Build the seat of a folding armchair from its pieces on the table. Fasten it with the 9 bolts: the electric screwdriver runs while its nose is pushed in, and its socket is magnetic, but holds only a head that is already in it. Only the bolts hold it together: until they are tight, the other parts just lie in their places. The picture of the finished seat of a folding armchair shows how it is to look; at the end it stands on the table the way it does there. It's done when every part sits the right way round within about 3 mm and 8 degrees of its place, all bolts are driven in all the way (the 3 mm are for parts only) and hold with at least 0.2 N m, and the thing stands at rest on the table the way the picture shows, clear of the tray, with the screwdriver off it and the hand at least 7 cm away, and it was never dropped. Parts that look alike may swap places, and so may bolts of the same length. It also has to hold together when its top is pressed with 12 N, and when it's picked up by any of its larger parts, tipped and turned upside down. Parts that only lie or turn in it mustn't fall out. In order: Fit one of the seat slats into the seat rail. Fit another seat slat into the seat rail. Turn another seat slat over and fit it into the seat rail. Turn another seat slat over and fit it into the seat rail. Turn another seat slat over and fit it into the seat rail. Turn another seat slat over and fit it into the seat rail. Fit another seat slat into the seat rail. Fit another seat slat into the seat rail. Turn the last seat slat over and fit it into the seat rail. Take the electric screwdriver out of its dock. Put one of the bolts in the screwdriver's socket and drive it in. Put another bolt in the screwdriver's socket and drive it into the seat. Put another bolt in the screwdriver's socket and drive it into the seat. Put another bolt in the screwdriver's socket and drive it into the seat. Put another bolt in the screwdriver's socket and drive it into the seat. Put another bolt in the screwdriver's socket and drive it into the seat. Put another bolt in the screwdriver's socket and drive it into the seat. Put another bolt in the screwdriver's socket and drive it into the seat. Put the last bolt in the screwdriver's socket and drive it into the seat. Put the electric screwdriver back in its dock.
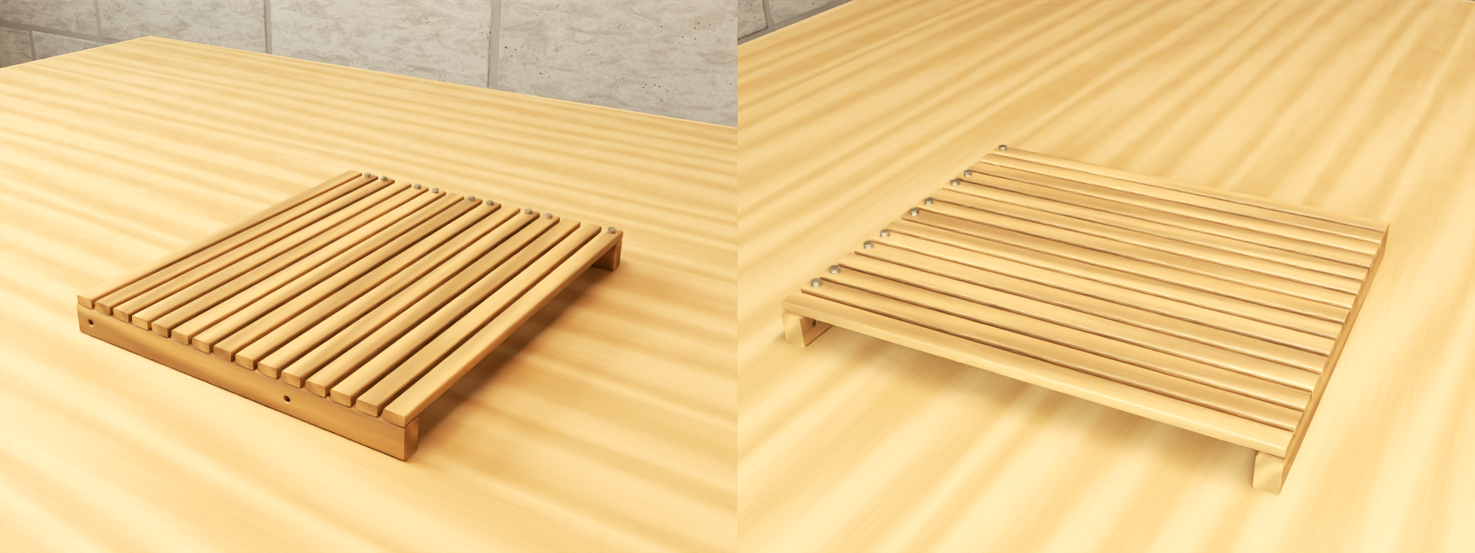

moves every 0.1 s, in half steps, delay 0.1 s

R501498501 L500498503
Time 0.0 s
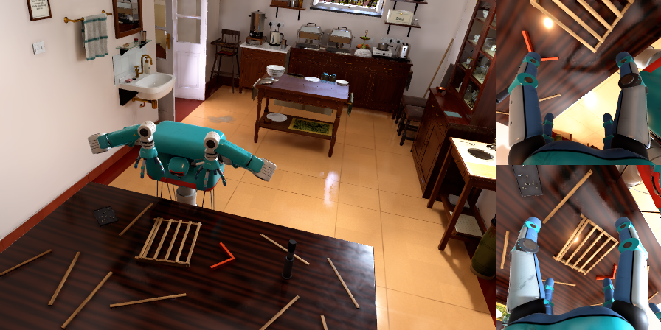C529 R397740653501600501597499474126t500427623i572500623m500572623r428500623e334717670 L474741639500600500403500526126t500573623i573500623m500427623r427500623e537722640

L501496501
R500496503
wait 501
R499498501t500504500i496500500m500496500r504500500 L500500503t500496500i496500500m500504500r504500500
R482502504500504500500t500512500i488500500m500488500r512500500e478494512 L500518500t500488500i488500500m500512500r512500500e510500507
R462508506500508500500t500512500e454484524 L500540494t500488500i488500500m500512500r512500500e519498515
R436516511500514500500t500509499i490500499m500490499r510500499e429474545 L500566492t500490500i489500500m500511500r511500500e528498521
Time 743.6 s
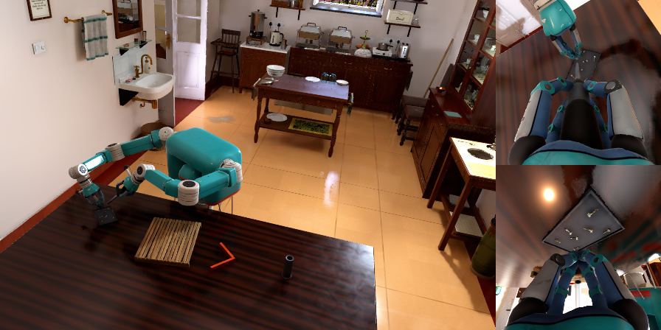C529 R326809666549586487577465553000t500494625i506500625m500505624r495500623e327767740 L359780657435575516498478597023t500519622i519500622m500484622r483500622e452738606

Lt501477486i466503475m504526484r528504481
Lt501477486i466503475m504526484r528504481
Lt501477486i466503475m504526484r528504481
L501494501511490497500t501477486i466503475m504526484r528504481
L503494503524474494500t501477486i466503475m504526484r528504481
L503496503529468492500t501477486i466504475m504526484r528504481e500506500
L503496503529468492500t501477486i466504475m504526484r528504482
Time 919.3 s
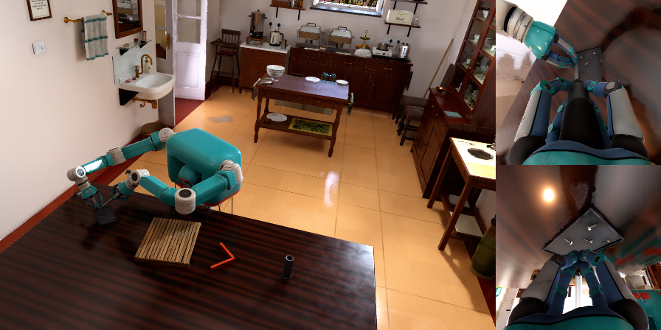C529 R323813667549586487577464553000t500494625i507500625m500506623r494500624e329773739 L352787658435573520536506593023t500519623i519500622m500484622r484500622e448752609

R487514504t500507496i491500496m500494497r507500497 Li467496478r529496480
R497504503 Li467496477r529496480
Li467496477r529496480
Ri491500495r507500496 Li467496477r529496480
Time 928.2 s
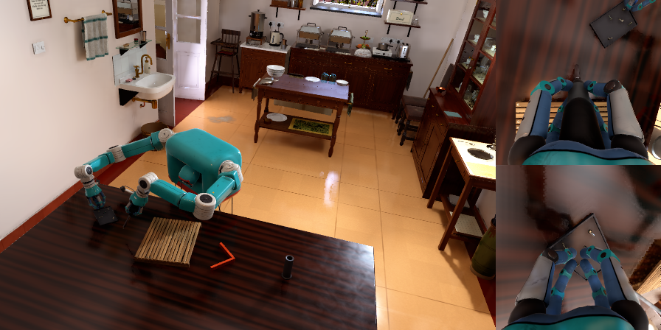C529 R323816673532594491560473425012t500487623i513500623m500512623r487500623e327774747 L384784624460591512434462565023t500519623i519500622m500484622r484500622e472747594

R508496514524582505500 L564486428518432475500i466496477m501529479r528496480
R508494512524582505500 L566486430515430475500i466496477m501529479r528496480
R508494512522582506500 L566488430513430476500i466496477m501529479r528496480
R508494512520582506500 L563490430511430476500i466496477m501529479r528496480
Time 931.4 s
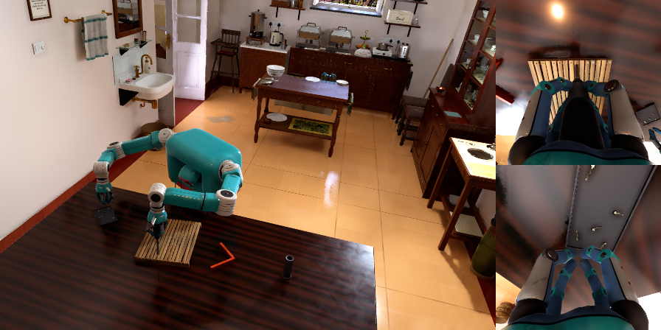C529 R327814682500600499400500500012t500487623i513500623m500512623r487500623e325772754 L420780583496600501424497436022t500519623i519500622m500484622r484500622e493737590

Li466496476m502529479r528497480
Li466496477m502529480r528497481
Li466496477m502529480r528497481
Li466496477m502529480r528497481
Li466496476m502529479r528497480
Li466496476m502529479r528497480
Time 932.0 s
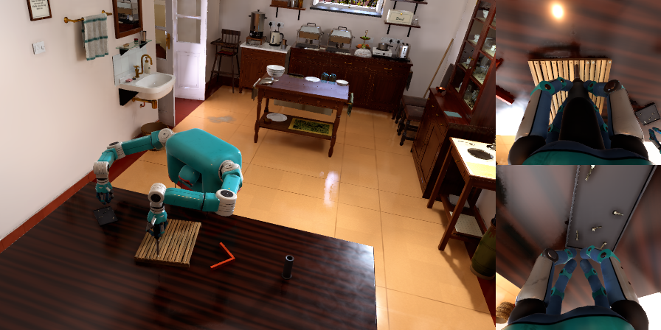C529 R327814682500600499400500500012t500487623i513500623m500512623r487500623e325772754 L420780583496600501424497436022t500519623i519500622m500484622r484500622e493737590

Li466496477m502529480r528497481
Li466496477m502529480r527497481
Li466496477m502529480r527497481
Li466497476m502529479r528497480
Li466497476m502529479r527497481
Li466497477m502529480r527497481
Li466497477m502529480r527497481
Li466497476m502529479r527497481
Li466497476m502529479r527497481
Li466497476m502529479r527497481
L500496500i466497476m503529479r527497481
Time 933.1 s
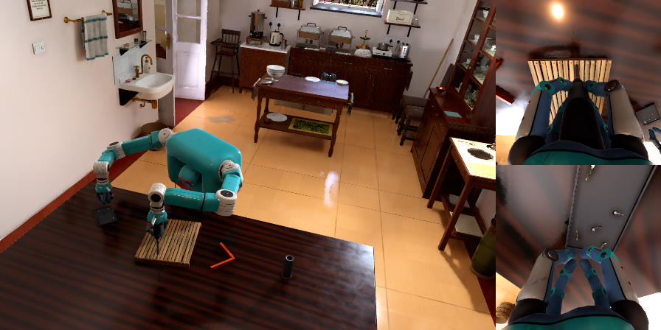C529 R327814682500600499400500500012t500487623i513500623m500512623r487500623e325772754 L420780583496600501424497436022t500519623i519500622m500484622r484500622e493737590

L500496497i466497476m503529479r527497481
L500498494i466497476m503529479r527497481
L501502499i466497476m503529479r527497481
L501504504i466497476m503529479r527497481
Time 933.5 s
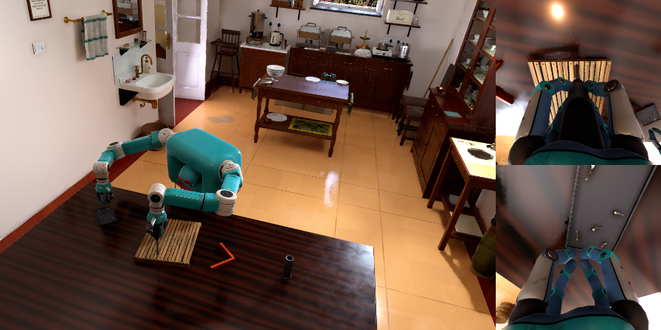C529 R327814682500600499400500500012t500487623i513500623m500512623r487500623e325772754 L420780582496600501424497436022t500519623i519500622m500484622r484500622e493737590

L500502506i466497476m503529479r527497481
Li466497476m503529479r527497481
Li466497476m503529479r527497481
L503496503i466497476m503529479r527497481
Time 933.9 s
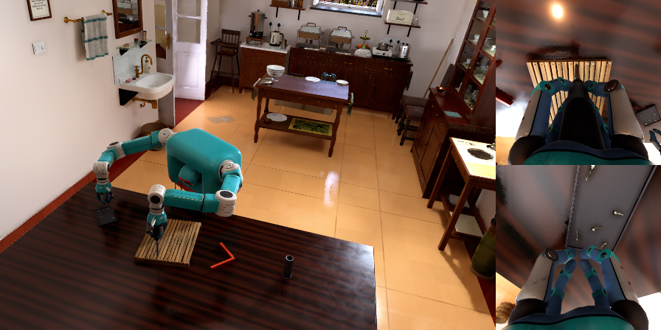C529 R327814682500600499400500500012t500487623i513500623m500512623r487500623e325772754 L419781583496600501424497436022t500519623i519500622m500484622r484500622e493738590

Li466497476m503529479r527497481
Li466497476m503529479r527497481
Li466497476m503529479r527497481
Li466497476m503529479r527497481
Li466497476m503529479r527497481
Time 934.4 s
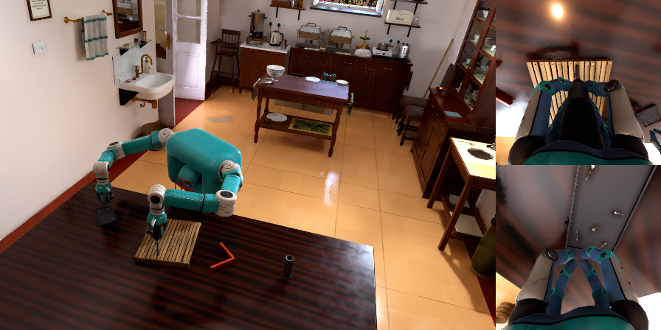C529 R327814682500600499400500500012t500487623i513500623m500512623r487500623e325772754 L420781583496600501424497436022t500519623i519500622m500484622r484500622e493738590

Li466497476m503529479r527497481
Li466497476m503529479r527497481
Li466497476m503529479r527497481
Li466497476m503529479r527497481
Li466497476m503529479r527497481
Li466497476m503529479r527497481
Li466497476m503529479r527497481
Li466497476m503529479r527497481
Li466497476m503529479r527497481
Li466497476m503529479r527497481
Li466497476m503529479r527497481
Li466497476m503529479r527497481
Li466497476m503529479r527497481
L501496501t501477486i466497476m503529479r527497481
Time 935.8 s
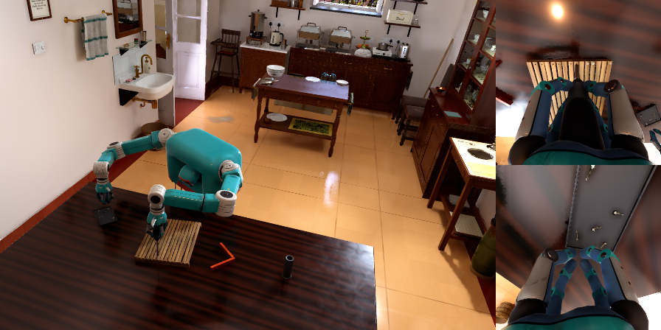C529 R327814682500600499400500500012t500487623i513500623m500512623r487500623e325772754 L420781583496600501424497436022t500519623i519500622m500484622r484500622e493738590

L501500499t501477486i466497476m503529479r527497481
Lt501477486i466497476m503529479r527497481
L501498501t501477486i466497476m503529479r527497481
L501498504t501477486i466497476m503529479r527497481
Lt501477486i466497476m503529479r527497481
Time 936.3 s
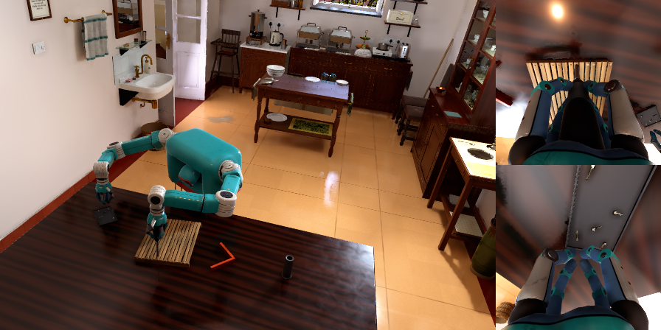C529 R327814682500600499400500500012t500487623i513500623m500512623r487500623e325772754 L420782582496600501424497436022t500519623i519500622m500484622r484500622e493738590

L503498503t501477486i466497476m503529479r527497481
L503500503t501477486i466497476m503529479r527497481
Lt501477486i466497476m503529479r527497481
L501498501t501477486i466497476m503529479r527497481
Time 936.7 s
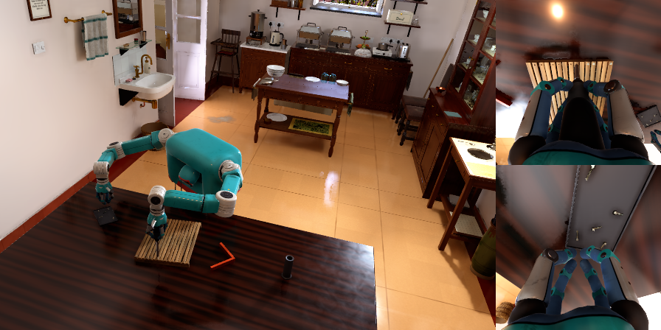C529 R327814682500600499400500500012t500487623i513500623m500512623r487500623e325772754 L420783583496600501424497436022t500519623i519500622m500484622r484500622e494739590

L501498501t501477486i466497476m503529479r527497481
L500500503t501477486i466497476m503529479r527497481
Li466497477m503529480r527497482
Lt501477486i466497477m503529479r527497482
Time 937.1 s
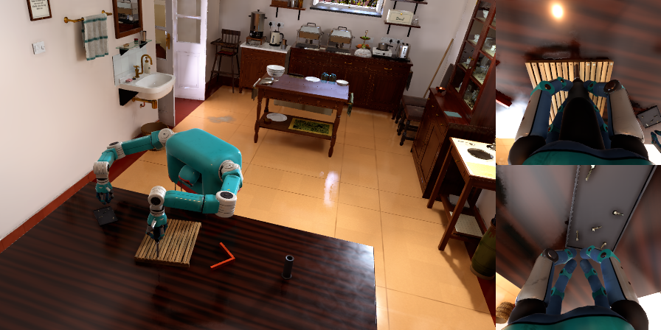C529 R327814682500600499400500500012t500487623i513500623m500512623r487500623e325772754 L420783583496600501424497435022t500519623i519500622m500484622r484500622e494739589

Lt501477486i466497477m503529479r527497482
Lt501477486i466497476m503529479r527497482
Lt501477486i466497476m503529479r527497482
Lt501477486i466497476m503529479r527497482
Lt501477486i466497477m503529479r527497482
Lt501477486i466497477m503529479r527497482
L503496500t501477486i466497476m504529479r527497482
Lt501477486i466497476m504529479r527497482
L503498500t501477486i466497476m504529479r527497482
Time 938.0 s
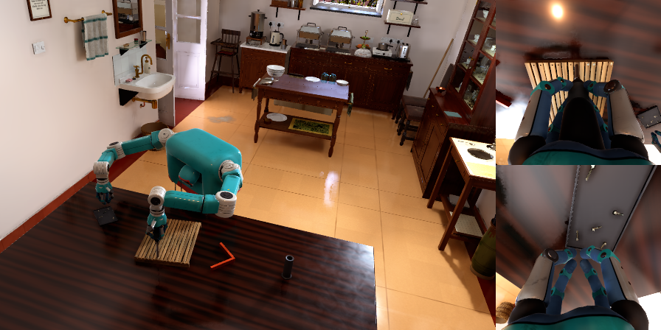C529 R327814682500600499400500500012t500487623i513500623m500512623r487500623e325772754 L420784583496600501424497436022t500519623i519500622m500484622r484500622e494739589

Lt501477486i466497476m504529479r527497482
L501498501t501477486i466497476m504529479r526497482
L503498503t501477486i466497476m504529479r526497482
L503500503t501477486i466497476m504529479r526497482
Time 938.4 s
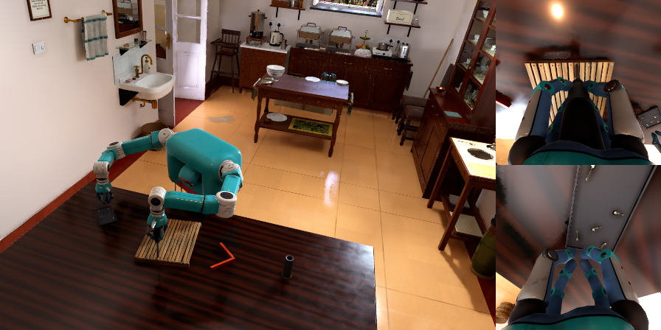C529 R327814682500600499400500500012t500487623i513500623m500512623r487500623e325772754 L420784583496600501424497436022t500519623i519500622m500484622r484500622e494739589

L501500501t501477486i466497476m504529479r526497482
L501500501t501477486i466497476m504529479r526497482
Lt501477486i466497476m504529479r526497482
Lt501477486i466497477m504529479r526497482
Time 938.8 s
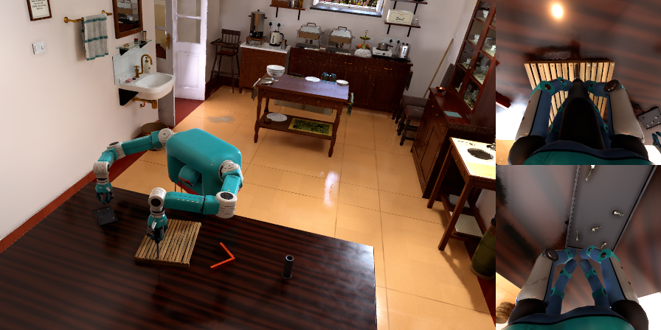C529 R327814682500600499400500500012t500487623i513500623m500512623r487500623e325772754 L420785583495600501424497435022t500519623i519500622m500484622r484500622e494740589

L501498501t501477486i466497476m504529479r526497482
Lt501477486i466497476m504529479r526497482
Lt501477486i466497476m504529479r526497482
Lt501477486i466497476m504529479r526497482
Lt501477486i466497476m504529479r526497482
Lt501477486i466497476m504529479r526497482
Lt501477486i466497476m504529479r526497482
Lt501477486i466497476m504529479r526497482
Lt501477486i466497476m504529479r526497482
Lt501477486i466497476m504529479r526497482
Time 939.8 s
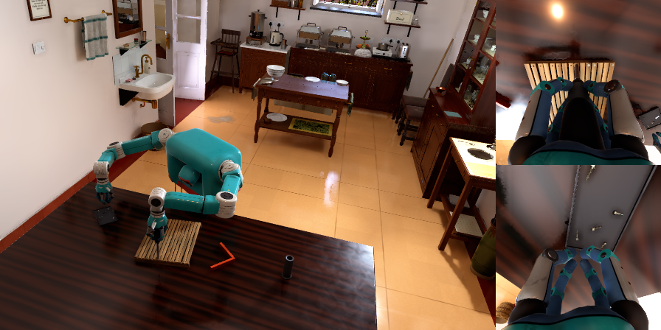C529 R327814682500600499400500500012t500487623i513500623m500512623r487500623e325772754 L420785583495600501424497436022t500519623i519500622m500484622r484500622e494740589

Lt501477486i466497476m504529479r526497482
Lt501477486i466497476m504529479r526497482
Lt501477486i466497476m504529479r526497482
Lt501477486i466497476m504529479r526497482
Lt501477486i466497476m504529479r526497482
Lt501477486i466497476m504529479r526497482
Lt501477486i466497476m504529479r526497482
Lt501477486i466497476m504529479r526497482
Lt501477486i466497476m504529479r526497482
Lt501477486i466497476m504529479r526497482
Lt501477486i466497476m504529479r526497482
Lt501477486i466497477m504529480r526497483
Lt501477486i466497477m504529480r526497483
Lt501477486i466497476m504529479r526497483
Lt501477486i466497476m504529479r526497483
Lt501477486i466497476m504529479r526497483
Lt501477486i466497476m504529479r526497483
Lt501477486i466497476m504529479r526497483
Lt501477486i466497476m504529479r526497483
Lt501477486i466497476m504529479r526497483
Lt501477486i466497476m504529479r526497483
Lt501477486i466497476m504529479r526497483
Lt501477486i466497476m504529479r526497483
Lt501477486i466497476m504529479r526497483
Lt501477486i466497476m504529479r526497483
Lt501477486i466497476m504529479r526497483
Lt501477486i466497476m504529479r526497483
Lt501477486i466497476m504529479r526497483
Lt501477486i466497476m504529479r526497483
Lt501477486i466497476m504529479r526497483
Lt501477486i466497476m504529479r526497483
Lt501477486i466497476m504529479r526497483
Lt501477486i466497476m504529479r526497483
Lt501477486i466497476m505529479r526497483
Lt501477486i466497476m505529479r525497483
Lt501477486i466497476m505529479r525497483
Lt501477486i466497476m505529479r525497483
Lt501477486i466497476m505529479r525497483
Lt501477486i466497476m505529479r525497483
Lt501477486i466497476m505529479r525497483
Lt501477486i466497476m505529479r525497483
Lt501477486i466497476m505529479r525497483
Lt501477486i466497476m505529479r525497483
Lt501477486i466497476m505529479r525497483
Lt501477486i466497476m505529479r525497483
Lt501477486i466497476m505529479r525497483
Lt501477486i466497476m505529479r525497483
Lt501477486i466497476m505529479r525497483
Lt501477486i466497476m505529479r525497483
Lt501477486i466497477m505529480r525497484
Lt501477486i466497477m505529480r525497484
Lt501477486i466497476m505529480r525497484
Lt501477486i466497476m505529480r525497484
Lt501477486i466497476m505529479r525497483
Lt501477486i466497477m505529480r525497484
Lt501477486i466497477m505529480r525497484
Lt501477486i466497476m505529480r525497484
Lt501477486i466497476m505529480r525497484
L501494501t501477486i466497476m505529479r525497484
L501492501t501477486i466497476m505529479r525497484
L499492501t501477486i466497476m505529480r525497484
Lt501477486i466497476m505529480r525497484
Lt501477486i466497476m505529480r525497484
L500496503t501477486i466497476m505529480r525497484
L501498501t501477486i466497476m505529480r525497484
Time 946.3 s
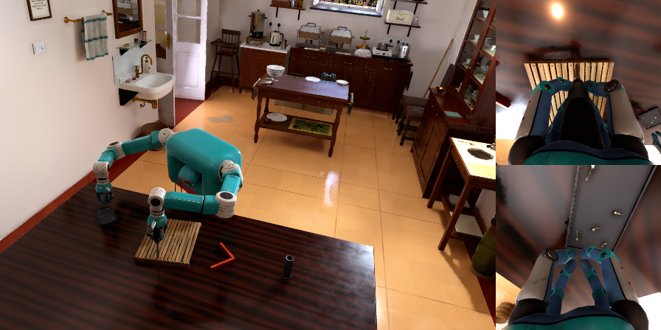C529 R327814682500600499400500500012t500487623i513500623m500512623r487500623e325772754 L420785583496600501424497436022t500519623i519500622m500484622r484500622e494740589

L501500501t501477486i466497476m505529480r525497484
Lt501477486i466497476m505529480r525497484
Lt501477486i466497476m505529480r525497484
R501498501 Lt501477486i466497476m505529480r525497484
Lt501477486i466497476m505529479r525497484
Lt501477486i466497476m505529480r525497484
Lt501477486i466497476m505529480r525497484
Lt501477486i466497476m505529480r525497484
Lt501477486i466497476m505529480r525497484
Lt501477486i466497476m505529480r525497484
Lt501477486i466497476m505529480r525497484
Lt501477486i466497476m505529480r525497484
Lt501477486i466497476m505529480r525497484
Lt501477486i466497476m505529480r525497484
Lt501477486i466497476m505529480r525497484
Lt501477486i466497476m505529480r525497484
Lt501477486i466497476m505529480r525497484
Lt501477486i466497476m505529480r525497484
Lt501477486i466497476m505529480r525497484
Lt501477486i466497476m505529480r525497484
Lt501477486i466497476m505529480r525497484
Lt501477486i466497476m505529480r525497485
Lt501477486i466497476m505529480r525497485
Lt501477486i466497476m505529480r525497484
Lt501477486i466497476m505529480r525497484
Lt501477486i466497476m505529480r525497484
Lt501477486i466497476m505529480r525497484
Lt501477486i466497476m505529480r525497484
Lt501477486i466497476m505529480r525498484
Lt501477486i466497476m505529480r525498484
Lt501477486i466497476m505529480r525498484
Lt501477486i466497476m505529480r525498484
Lt501477486i466497476m505529480r525498484
Lt501477486i466498476m506529480r525498484
Lt501477486i466498476m506529480r525498484
Lt501477486i466498476m506529480r525498484
Lt501477486i466498476m506529480r525498484
Lt501477486i466498476m506529480r525498484
Lt501477486i466498476m506529480r525498484
L501496501t501477486i466498476m506529480r525498484
L501494501t501477486i466498476m506529480r525498484
L503492500t501477486i465498476m506529480r525498485
Lt501477486i465498476m506529480r525498485
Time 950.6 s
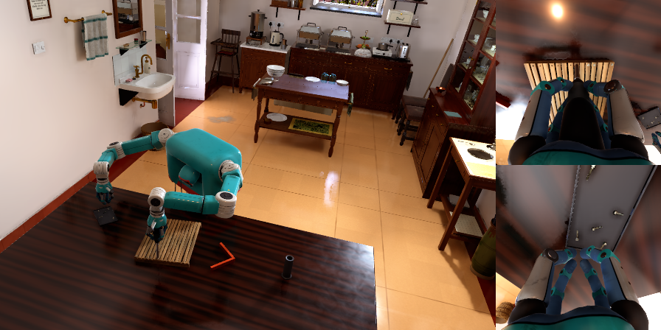C529 R327814682500600499400500500012t500487623i513500623m500512623r487500623e325772754 L420785583496600501424497436023t500520623i519500622m500484622r484500622e494740589

L501494501t501477486i466498476m506529480r525498484
L501496501t501477486i466498477m506529480r525498484
L501498501t501477486i466498476m506529480r525498484
L503500503t501477486i466498476m506529480r525498484
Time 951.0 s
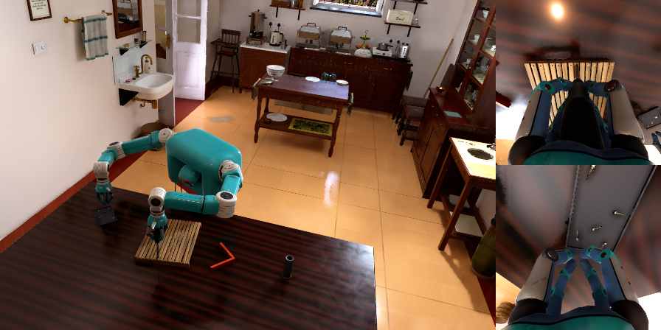C529 R327814682500600499400500500012t500487623i513500623m500512623r487500623e325772754 L420785583496600501424497436023t500520623i519500622m500484622r484500622e494740589

Lt501477486i466498476m506529480r525498484
Lt501477486i466498477m506529480r525498484
L501500501t501477486i466498476m506529480r525498484
Lt501477486i466498476m506529480r525498484
Lt501477486i466498476m506529480r525498484
Lt501477486i466498477m506529480r525498484
Lt501477486i466498477m506529480r525498484
Lt501477486i466498476m506529480r525498484
Lt501477486i466498476m506529480r525498484
Lt501477486i466498476m506529480r525498484
Lt501477486i466498477m506529480r525498484
Lt501477486i466498477m506529480r525498484
Lt501477486i466498476m506529480r524498484
Lt501477486i466498476m506529480r524498484
Lt501477486i466498477m506529480r524498485
Lt501477486i466498477m506529480r524498485
Lt501477486i466498477m506529480r524498485
Lt501477486i466498477m506529480r524498485
Lt501477486i466498477m506529480r524498485
Lt501477486i466498477m506529480r524498485
Lt501477486i466498477m506529480r524498485
Lt501477486i466498477m506529480r524498485
Lt501477486i466498477m506529480r524498485
Lt501477486i466498477m506529480r524498485
Lt501477486i466498477m506529480r524498485
Lt501477486i466498477m506529480r524498485
Lt501477486i466498477m506529480r524498485
Lt501477486i466498477m506529480r524498485
Lt501477486i466498477m506529480r524498485
Lt501477486i466498477m506529480r524498485
Lt501477485i466498476m506529480r524498484
Lt501477485i466498476m506529480r524498484
Lt501477486i466498477m506529480r524498485
Lt501477486i466498477m506529480r524498485
Lt501477486i466498477m506529480r524498485
Lt501477486i466498476m506529480r524498485
Lt501477486i466498476m506529480r524498485
Lt501477486i466498476m506529480r524498484
Lt501477486i466498477m506529480r524498485
Lt501477486i466498477m506529480r524498485
Lt501477486i466498476m506529480r524498485
Lt501477486i466498476m506529480r524498485
Lt501477486i466498476m506529480r524498484
L501496501t501477486i466498477m506529480r524498485
L501494501t501477486i466498477m506529480r524498485
L506492503t501477486i466498476m506529480r524498485
L508492503t501477486i466498476m506529480r524498485
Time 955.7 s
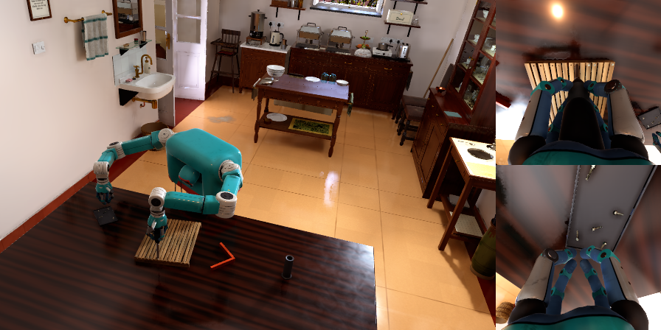C529 R327814682500600499400500500012t500487623i513500623m500512623r487500623e325772754 L420785583496600501424497436023t500520622i519500622m500484622r484500622e494740589

L507494502t501477486i466498476m506529480r524498485
L504498502t501477486i466498476m506529480r524498485
L501498501t501477486i466498476m506529480r524498485
L501500501t501477486i466498476m506529480r524498485
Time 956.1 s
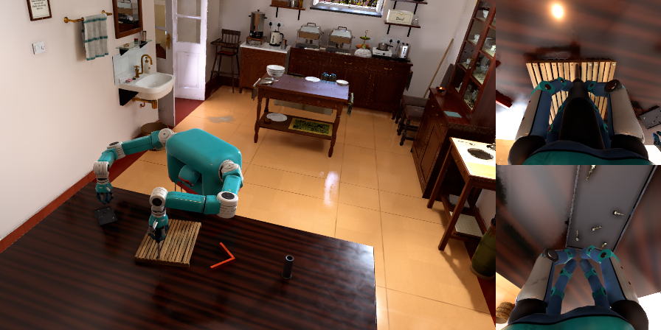C529 R327814682500600499400500500012t500487623i513500623m500512623r487500623e325772754 L421785583495600501424497436022t500520622i519500622m500484622r484500622e495740589

Lt501477486i466498476m506529480r524498485
Lt501477486i466498477m506529480r524498485
Lt501477486i466498477m506529480r524498485
Lt501477486i466498476m506529480r524498485
Lt501477486i466498476m506529480r524498485
Lt501477486i466498476m506528480r524498485
Lt501477486i466498476m506528480r524498485
Lt501477486i466498476m506528480r524498485
Lt501477486i466498476m506529480r524498485
Lt501477486i466498476m507528480r524498485
Lt501477486i466498476m507528480r524498485
Lt501477486i466498476m507528480r524498485
Lt501477486i466498476m507528480r524498485
Lt501477486i466498476m507528480r524498485
Lt501477486i466498476m507528480r524498485
Lt501477486i466498476m507528480r524498485
Lt501477486i466498476m507528480r524498485
Lt501477486i466498476m507528480r524498485
Lt501477486i466498476m507528480r524498485
Lt501477486i466498476m507528480r524498485
Lt501477486i466498476m507528480r524498485
Lt501477486i466498476m507528480r524498485
Lt501477486i466498476m507528480r524498485
Lt501477486i466498476m507528480r524498485
Lt501477486i466498476m507528480r524498485
Lt501477486i466498476m507528480r524498485
Lt501477486i466498476m507528480r524498485
Lt501477486i466498476m507528480r524498485
Lt501477486i466498476m507528480r524498485
Lt501477486i466498476m507528480r524498485
Lt501477486i466498476m507528480r524498485
Lt501477486i466498476m507528480r524498485
Lt501477486i466498476m507528480r524498485
Lt501477486i466498476m507528480r524498485
Lt501477486i466498476m507528480r524498485
Lt501477486i466498476m507528480r524498485
Lt501477486i466498476m507528480r524498485
Lt501477486i466498476m507528480r524498485
Lt501477486i466498476m507528480r524498485
Lt501477486i466498476m507528480r523498485
Lt501477486i466498476m507528480r523498485
Lt501477486i466498476m507528480r523498485
Lt501477486i466498476m507528480r523498485
Lt501477486i466498476m507528480r523498485
Lt501477486i466498476m507528480r523499485
Lt501477486i466498476m507528481r523499485
Lt501477486i466498476m507528481r523499485
Lt501477486i466498476m507528480r523499485
Lt501477486i466498476m507528480r523499485
Lt501477486i466498476m507528481r523499485
Lt501477486i466498476m507528481r523499485
Lt501477486i466498476m507528481r523499485
Lt501477486i466498476m507528481r523499485
Lt501477486i466498476m507528481r523499485
Lt501477486i466498476m507528481r523499485
Lt501477486i466498476m507528481r523499485
Lt501477486i466498476m507528481r523499485
Lt501477486i466498476m507528481r523499485
Lt501477486i466499476m507528481r523499485
Lt501477486i466499476m507528481r523499485
Lt501477486i466499476m507528481r523499485
Lt501477486i466499476m507528481r523499485
Lt501477486i466499476m507528481r523499485
Lt501477487i466499476m507528481r523499486
Lt501477487i466499476m507528481r523499486
Lt501477486i466499476m507528481r523499485
Lt501477486i466499476m507528481r523499485
Lt501477487i466499476m507528481r523499486
Lt501477487i466499476m507528481r523499486
Lt501477487i466499476m507528481r523499486
Lt501477486i466499476m507528481r523499485
Lt501477486i466499476m507528481r523499485
Lt501477487i466499476m507528481r523499486
Lt501477487i466499476m507528481r523499486
Lt501477487i466499476m507528481r523499486
Lt501477486i466499475m507528481r523499485
Lt501477486i466499475m507528481r523499485
Lt501477486i466499476m507528481r523499485
Lt501477486i466499476m507528481r523499485
Lt501477486i466499476m507528481r523499485
Lt501477486i466499476m507528481r523499485
Lt501477486i466499476m507528481r523499485
Lt501477486i466499476m508528481r523499485
